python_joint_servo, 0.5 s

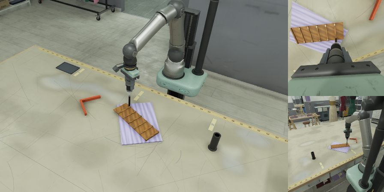R joints -6 17 -22 103 7 62 4, 504 -97 187, -1 0 -100, -38 -92 0, 36. Torso joints 406. Base. Camera 1444 443 1030, -69 -33 -65, -47 88 5
arm.servo_j([-0.112, 0.296, -0.383, 1.797, 0.124, 1.075, 0.077])
arm.gripper.move(0.036)
torso.move(0.406)
base.move(0.000, 0.000, 0.000)

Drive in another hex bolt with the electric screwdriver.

arm.servo_j([-0.112, 0.296, -0.382, 1.809, 0.125, 1.064, 0.077])
arm.gripper.move(0.000)
